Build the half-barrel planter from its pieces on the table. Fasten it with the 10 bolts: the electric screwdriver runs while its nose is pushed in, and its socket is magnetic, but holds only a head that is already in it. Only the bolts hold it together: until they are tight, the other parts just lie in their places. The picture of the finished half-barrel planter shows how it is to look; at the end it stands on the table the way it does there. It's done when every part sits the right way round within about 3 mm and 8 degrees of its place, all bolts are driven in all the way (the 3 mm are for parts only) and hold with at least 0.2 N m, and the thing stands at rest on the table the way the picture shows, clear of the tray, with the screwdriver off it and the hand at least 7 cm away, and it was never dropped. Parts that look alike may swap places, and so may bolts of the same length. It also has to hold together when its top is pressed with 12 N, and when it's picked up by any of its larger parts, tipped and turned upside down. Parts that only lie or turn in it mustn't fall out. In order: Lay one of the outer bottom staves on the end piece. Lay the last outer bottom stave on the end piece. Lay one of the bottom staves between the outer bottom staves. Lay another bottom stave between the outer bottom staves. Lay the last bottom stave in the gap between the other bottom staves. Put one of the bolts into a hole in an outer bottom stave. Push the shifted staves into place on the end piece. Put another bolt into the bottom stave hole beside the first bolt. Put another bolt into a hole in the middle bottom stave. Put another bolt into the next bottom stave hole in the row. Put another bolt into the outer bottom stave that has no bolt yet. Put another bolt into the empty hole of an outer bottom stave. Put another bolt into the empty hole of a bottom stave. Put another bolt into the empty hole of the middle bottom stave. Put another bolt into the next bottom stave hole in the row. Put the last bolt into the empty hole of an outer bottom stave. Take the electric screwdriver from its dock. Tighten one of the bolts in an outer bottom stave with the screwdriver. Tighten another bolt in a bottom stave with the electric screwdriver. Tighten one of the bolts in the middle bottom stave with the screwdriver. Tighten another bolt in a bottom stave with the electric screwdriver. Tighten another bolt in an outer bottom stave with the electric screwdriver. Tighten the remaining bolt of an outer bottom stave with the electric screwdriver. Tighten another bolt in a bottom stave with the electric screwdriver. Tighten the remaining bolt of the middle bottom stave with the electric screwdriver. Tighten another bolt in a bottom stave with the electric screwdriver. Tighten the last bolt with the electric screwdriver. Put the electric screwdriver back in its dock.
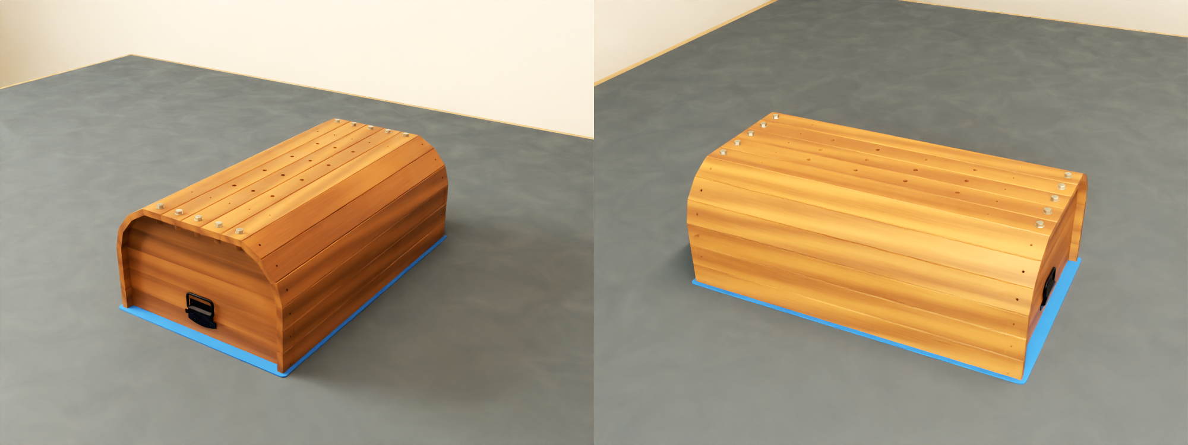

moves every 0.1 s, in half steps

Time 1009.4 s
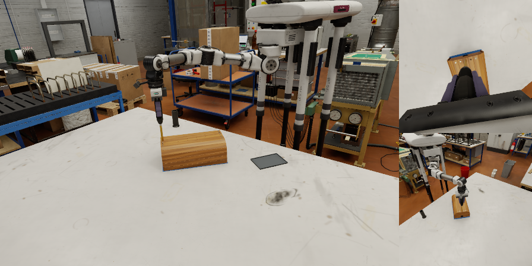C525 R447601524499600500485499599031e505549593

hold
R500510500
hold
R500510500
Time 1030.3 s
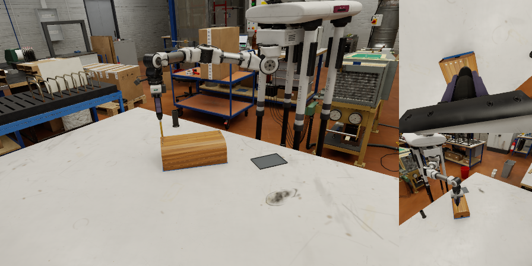C525 R445600535499600500485500599031e504547604

hold
hold
hold
R500500500
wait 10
R500502500
R500504500
R500508500
R501512502
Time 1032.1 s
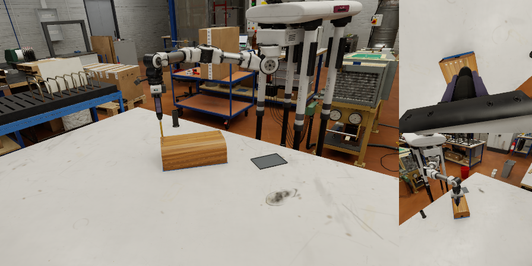C525 R445600535499600500485499599031e504548603

R501512502
R500510500
hold
hold
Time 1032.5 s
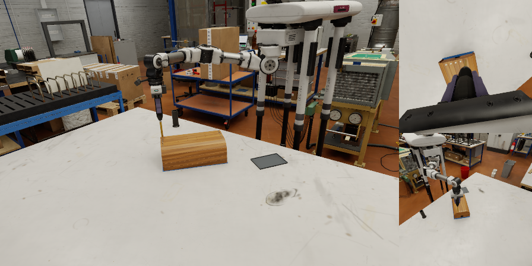C525 R445601535499600500485499599031e504548604

hold
R498510501
hold
hold
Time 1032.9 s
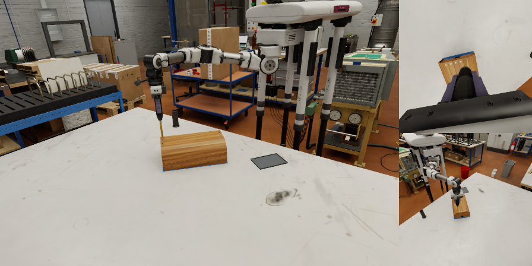C525 R445601535499600500485500599031e504548604

R500508500
hold
hold
hold
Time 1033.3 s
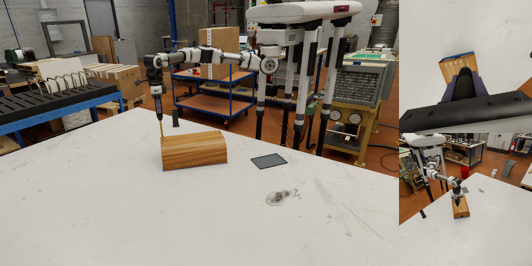C525 R445601535499600500485499599031e504548604

hold
hold
hold
hold
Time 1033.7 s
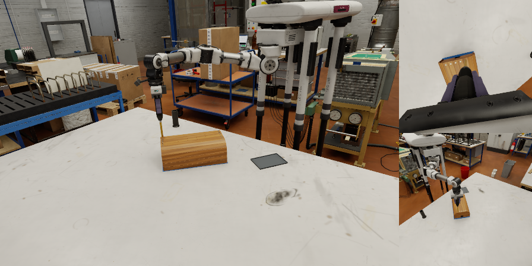C525 R445601535499600500485499599031e504548604

hold
R500508500
R500510500
hold
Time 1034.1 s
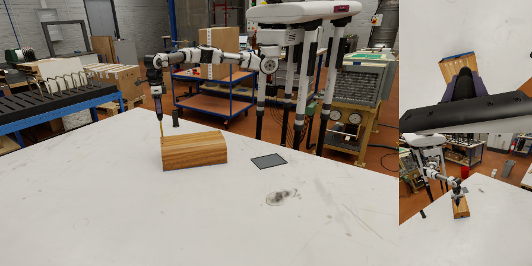C525 R445601535499600500485499599031e504548604

hold
hold
hold
hold
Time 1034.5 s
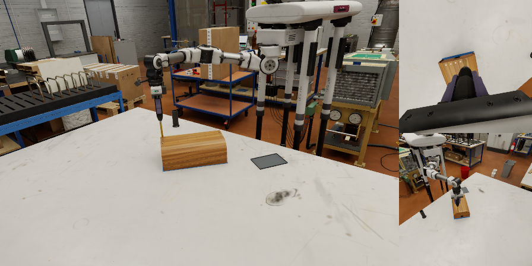C525 R445601535499600500485499599031e504548604

R498510501
hold
hold
R500508500
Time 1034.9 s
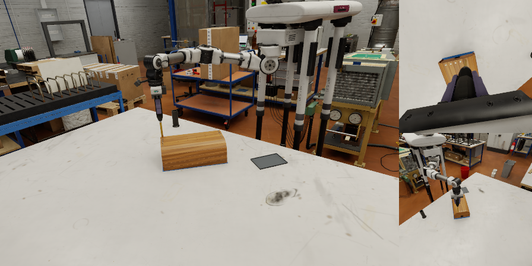C525 R445602535499600500485500599031e504548604

hold
hold
hold
hold
